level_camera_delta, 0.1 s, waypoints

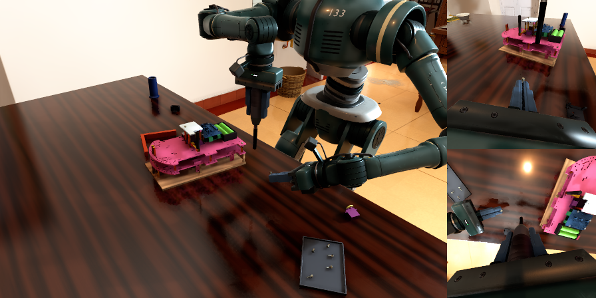R 88 389 847, 0 100 -1, -85 0 52, 31. L 138 551 772, -77 42 48, 60 21 77, 2. Base. Camera 634, 0 51 86, 100 0 0

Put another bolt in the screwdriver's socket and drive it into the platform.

R500500500500500500469 L473490555534492507498 B500501500
